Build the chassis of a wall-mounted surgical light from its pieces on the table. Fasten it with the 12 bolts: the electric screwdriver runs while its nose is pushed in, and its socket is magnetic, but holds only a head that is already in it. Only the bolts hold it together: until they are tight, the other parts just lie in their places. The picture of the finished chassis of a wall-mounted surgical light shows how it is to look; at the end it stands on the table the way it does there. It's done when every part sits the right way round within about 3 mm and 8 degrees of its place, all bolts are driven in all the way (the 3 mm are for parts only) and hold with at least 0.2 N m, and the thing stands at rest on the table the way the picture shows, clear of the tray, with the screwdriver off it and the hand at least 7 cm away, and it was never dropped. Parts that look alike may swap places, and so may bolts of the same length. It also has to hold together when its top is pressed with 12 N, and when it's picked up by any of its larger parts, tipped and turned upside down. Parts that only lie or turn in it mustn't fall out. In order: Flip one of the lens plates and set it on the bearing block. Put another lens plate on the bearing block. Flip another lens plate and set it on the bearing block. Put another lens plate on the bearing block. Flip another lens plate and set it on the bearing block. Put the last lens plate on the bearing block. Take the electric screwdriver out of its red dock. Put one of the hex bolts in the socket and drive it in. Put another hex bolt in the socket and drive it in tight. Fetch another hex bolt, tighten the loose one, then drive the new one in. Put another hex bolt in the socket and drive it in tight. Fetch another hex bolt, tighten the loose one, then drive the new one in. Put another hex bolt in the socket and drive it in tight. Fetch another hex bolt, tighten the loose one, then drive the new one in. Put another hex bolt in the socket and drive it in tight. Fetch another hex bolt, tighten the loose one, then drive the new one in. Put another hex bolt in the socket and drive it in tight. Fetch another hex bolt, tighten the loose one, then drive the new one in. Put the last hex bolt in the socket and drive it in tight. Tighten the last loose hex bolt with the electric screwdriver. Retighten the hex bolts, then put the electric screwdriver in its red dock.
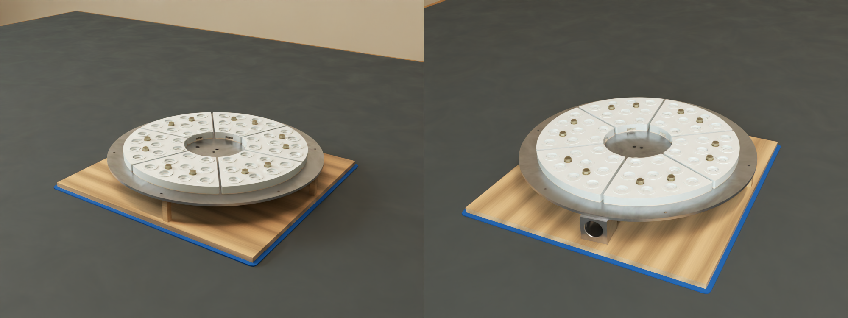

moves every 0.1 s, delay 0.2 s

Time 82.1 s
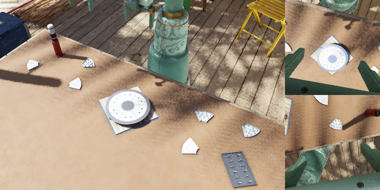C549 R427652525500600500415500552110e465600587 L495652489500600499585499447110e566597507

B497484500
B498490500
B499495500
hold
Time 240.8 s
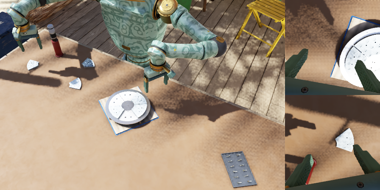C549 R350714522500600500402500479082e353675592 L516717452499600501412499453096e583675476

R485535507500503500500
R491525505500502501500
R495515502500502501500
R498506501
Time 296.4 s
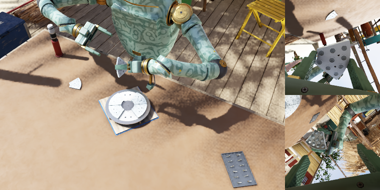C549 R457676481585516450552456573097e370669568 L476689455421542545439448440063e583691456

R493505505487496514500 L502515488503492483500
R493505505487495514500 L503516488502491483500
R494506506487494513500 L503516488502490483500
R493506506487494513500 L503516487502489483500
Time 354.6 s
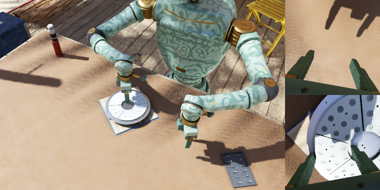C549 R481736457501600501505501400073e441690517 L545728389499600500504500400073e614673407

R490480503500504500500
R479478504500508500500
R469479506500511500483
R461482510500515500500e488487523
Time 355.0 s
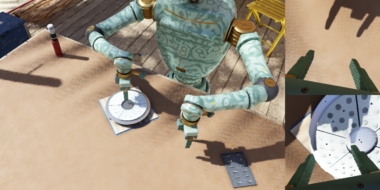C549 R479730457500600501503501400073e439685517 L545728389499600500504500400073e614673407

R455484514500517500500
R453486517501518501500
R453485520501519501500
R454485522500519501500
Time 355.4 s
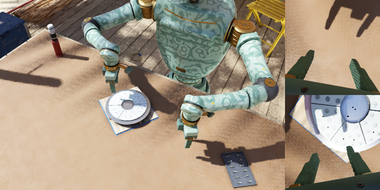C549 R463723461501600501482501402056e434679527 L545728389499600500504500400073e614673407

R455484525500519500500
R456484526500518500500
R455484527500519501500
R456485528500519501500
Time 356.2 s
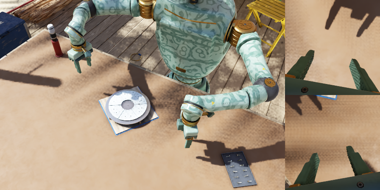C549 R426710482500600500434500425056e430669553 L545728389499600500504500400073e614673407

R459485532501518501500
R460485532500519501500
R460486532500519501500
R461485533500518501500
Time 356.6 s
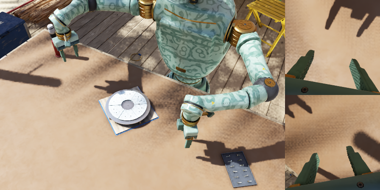C549 R408704495500600501416501446056e431666562 L545728389499600500504500400073e614673407

R462485533500518501500
R464485534500518501500
R467486536501518500500
R470486540501518501500
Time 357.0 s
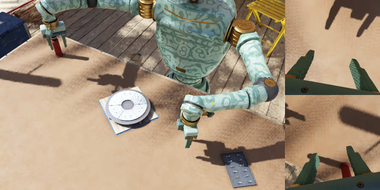C549 R392698509500600500404500471056e432664566 L545728389499600500504500400073e614673407

R474487543500518501500
R479488546500518501500
R484489547500518501500
R489490545501517501500
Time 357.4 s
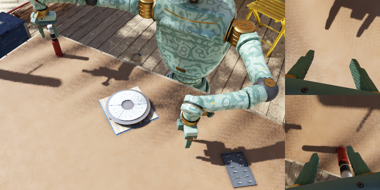C549 R379692526501600500400501497056e433662568 L545728389499600500504500400073e614673407

R494491541501515501500
R498494531500511500500
R500496520500507500500
R501498510
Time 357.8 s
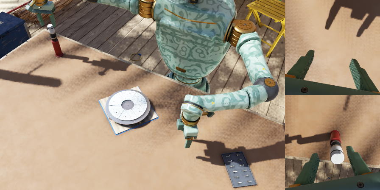C549 R374689545500600500402500521056e435660574 L545728389499600500504500400073e614673407

hold
hold
hold
hold
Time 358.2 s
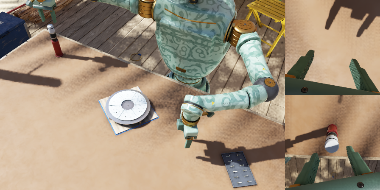C549 R374688550500600500404500527056e436660577 L545728389499600500504500400073e614673407

R500499500500501500500
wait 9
R501501500
R500503499
R500508498
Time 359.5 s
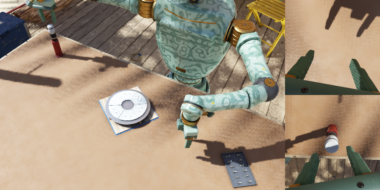C549 R374688550500600500404500528056e436660577 L545728389499600500504500400073e614673407

R499515497
R499523498
R500529498
R501532499
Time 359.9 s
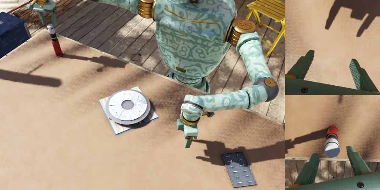C549 R374693549500600500404500528056e436661577 L545728389499600500504500400073e614673407

R501532500
R501528501
R500522501
R500514500
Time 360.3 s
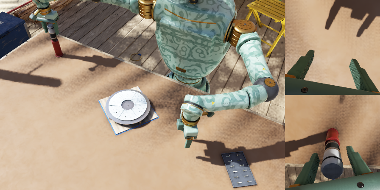C549 R374706548500600501404500528056e437663581 L545728389499600500504500400073e614673407

R500508500
R501503500
hold
hold
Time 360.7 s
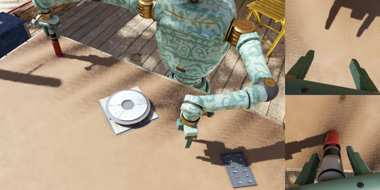C549 R374712549500600500404500528056e438663582 L545728389499600500504500400073e614673407

R500500501500500500460
R500500501500500500460
R500499500500500500460
R500499500500500500490
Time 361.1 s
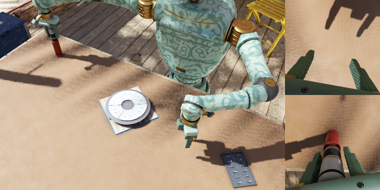C549 R374712549500600500404500528033e438663582 L545728389499600500504500400073e614673407

R500499500500500501490
R500499500500500501490
hold
hold
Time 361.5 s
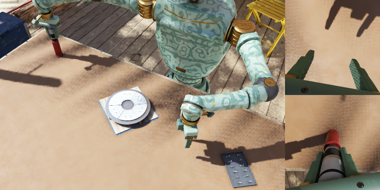C549 R374712549500600501404500528033e438663582 L545728389499600500504500400073e614673407

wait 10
L500500500500500500537
hold
hold
hold
hold
hold
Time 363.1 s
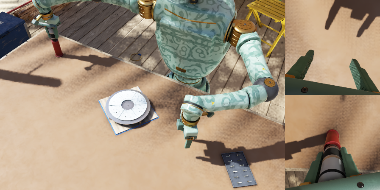C549 R374712549500600501404500528033e438663582 L545728389499600500504500400087e614673407

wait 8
L501500499499500500500
L501501497498500500500
L501503493496500499500
L501504489493500499500
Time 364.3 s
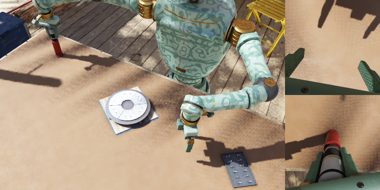C549 R374712549500600501404500528033e438663582 L545728389499600499504499400110e614673407

L501505486491500499500e499498500
L501506483489500499500
L501506479487500499500e498497499
L501507476486501499500
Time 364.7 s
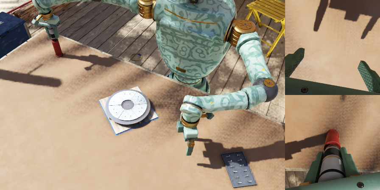C549 R374712549500600501404500528033e438663582 L545730385500600491504491401110e614673407

L500505473483502499500e498497500
L500504471481503499500
L499501469480505499500e498497500
L498500468479507499500e498497499
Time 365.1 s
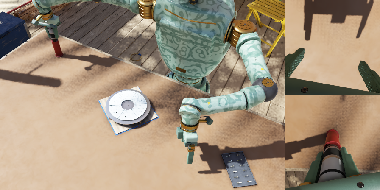C549 R374712549500600501404500528033e438663582 L545733375501596471502471404110e613672407

L495496467477509499500
L493492468475511498500e498498499
L490490470475514498500e498496499
L485487474475517498500e499496500
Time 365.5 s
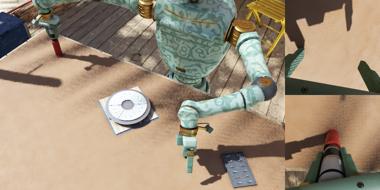C549 R374712549500600501404500528033e438663582 L543733361498583444494444418110e612672407

L481485478475520497500e499497500
L478483483475523496500e500496500
L474481489477526496500
L471479495478529495500e506494500
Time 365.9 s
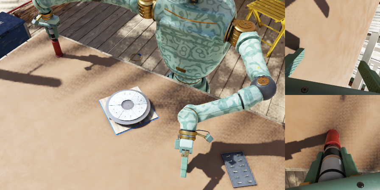C549 R374712549500600501404500528033e438663582 L537728350484558420475419446110e611670407

L470478500480533494500
L471476505481536492500
L476474509482537489500
L483475513483536487500e520489502
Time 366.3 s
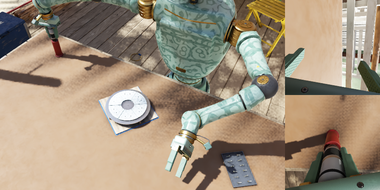C549 R374712549500600501404500528033e438664582 L526720346453534418456411488110e612668406

L491478515484534485500
L500482516485532484500
L508486516485531482500
L516491515485529480500
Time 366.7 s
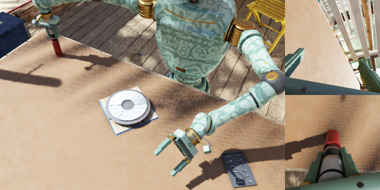C549 R374712549500600501404500528033e438663582 L517710351423528443446423535110e620663407

L524496514485528479500
L531502513486526478500
L538505510487524477500
L543507507488522476500e519492506
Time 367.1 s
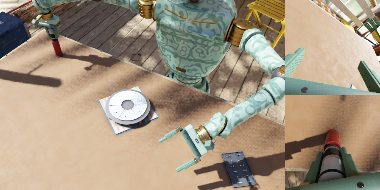C549 R374712549500600501404500528033e438663582 L523706357414541470451450571110e629659408

L548508505490519476500e518495507
L552509502492517476500e517496507
L555506501494515477500e515495507
L556508500496513477500e515498506
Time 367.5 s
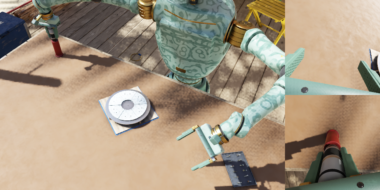C549 R374712549500600501404500528033e438664582 L540710360425565486465479592110e637657411

L554504499497510479500
L553503500499508480500e512498506
L550498501500507482500
L547498501500505483500e509498505
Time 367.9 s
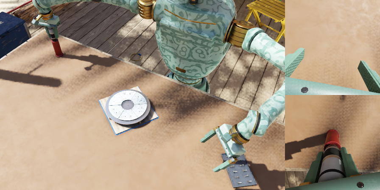C549 R374712549500600501404500528033e438664582 L562713360447584492479496598110e644655414

L543499501501504485500
L538498501502503487500e508500504
R500499500499500500500e500499500 L533496502502502489500
L528496503502501491500e506501504
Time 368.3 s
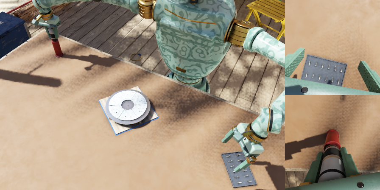C549 R374712549500600501404500528033e438664582 L581712360467594495487500599110e649654416

L522494503501500493500
L518500503502500494500
L511498501501500496500
L506498501
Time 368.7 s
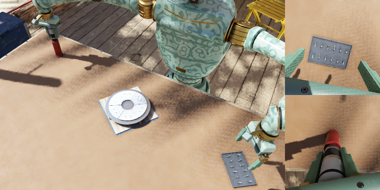C549 R374712549500600500404500528033e438664582 L593711361480598498489500599110e652654418

L503499501
hold
hold
hold
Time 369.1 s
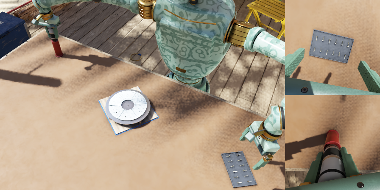C549 R374712549500600500404500528033e438664582 L596711361483599499489500599110e652654419

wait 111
R500498500 L500501500500500499460
R500495500 L499506499500500498460
R500489501 L499513499501500497460
R500480501 L498524497501501495460
R501471501 L497533496501501493460
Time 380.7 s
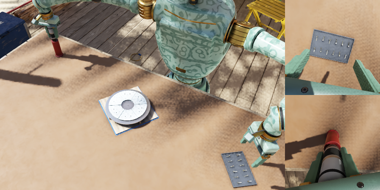C549 R374711548500600500404500528033e438664582 L596712361485599499489500599073e652654418

R501465500 L495540495501501492475
R501462500 L495541496501500492500
R501461500 L496536497500500494500
R503462498 L498527498500500496500
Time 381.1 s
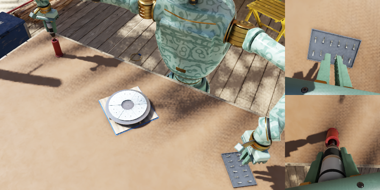C549 R374701549500600500404500528033e437663580 L595725359494600501490499599008e645657414

R509467493 L500517499
R517474487501501500500 L501509500
R527483479500502500500
R535490473500502500500
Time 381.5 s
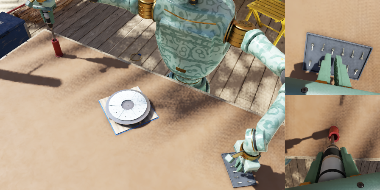C549 R376686547500600500404500528033e435661576 L593737358501600501490499599008e639661411

R542496469500503499500
R543498469500503498500
R536499474500502498500 L500500500e500501500
R528498480
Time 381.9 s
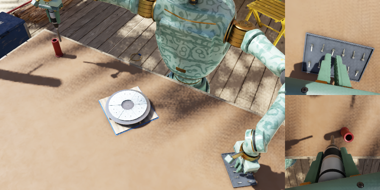C549 R389681536499600500405499531033e437660580 L593738358501600501490499599008e639662411

R523500483500501499500
R525498481500502499500
R533497477500503500500e499493498
R540496471 Le501501500
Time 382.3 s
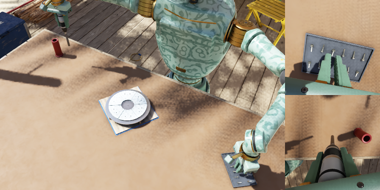C549 R401681527500600500406500533033e437660580 L593738358501600501490499599008e639662411

R544497469500502499500e498488491
R544498468500503499500
R544497468499503499500e497482485
R544498468499503499500 Le503503499
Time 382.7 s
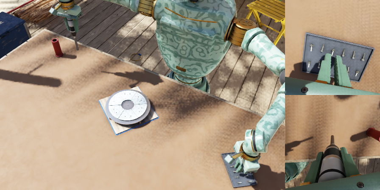C549 R416680515499600501407499537033e436657578 L594739358501600501490499599008e638662411

R544496466499503499500e497478477
R544498465500503499500 Le503503499
R544494466499502500500e501471471
R544498468500503500500
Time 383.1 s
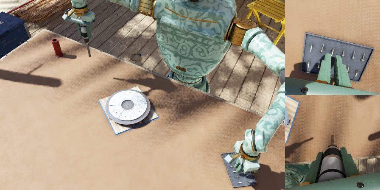C549 R434680501500600501409500541033e434650569 L594739358501600501490499599008e638662411

R543494466500503500500
R545496467499503499500
R545496468499502499500
R544497468499502499500
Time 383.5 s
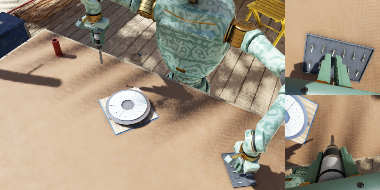C549 R451678486500600501411499545033e435639556 L593738358501600501490499599008e639662411

R544497467499503499500
R544497467499503500500
R544497467500503500500
R543497468
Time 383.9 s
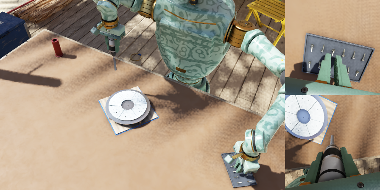C549 R469677472500600500412500548033e439630538 L593738358501600501490499599008e639662411

R540497471499502499500
R535498475
R530499478
R527499480
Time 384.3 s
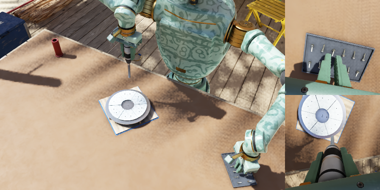C549 R486676459500600501414499551033e448623520 L593738358501600501490499599008e639662411

R525499481
R525499482
R524499482
R524499482
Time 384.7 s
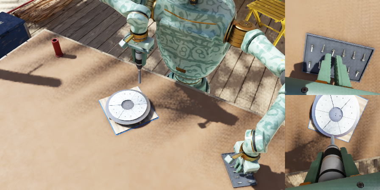C549 R498676450500600501414500551033e455621509 L593738358501600501490499599008e639662411

R524500482
R524499482
R524499482
R524499482
